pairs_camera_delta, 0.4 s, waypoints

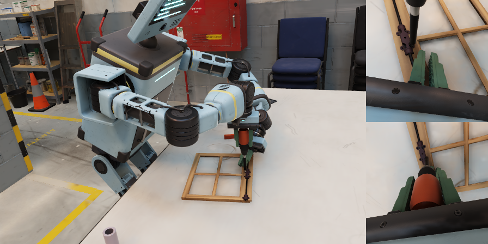R 228 79 1231, 11 90 42, -97 1 24, 38. L 238 166 1317, -45 83 -33, -77 -18 61, 8. Base. Camera 755, -11 -90 -42

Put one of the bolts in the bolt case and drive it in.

R: position x=+2 y=-2 z=-1 grip=-38 | L: position x=+0 y=+6 z=+4 rotation rx=+0.9 ry=-0.1 rz=-0.1 grip=+1 | base forward=+0 left=+0 turn_left=+0.0
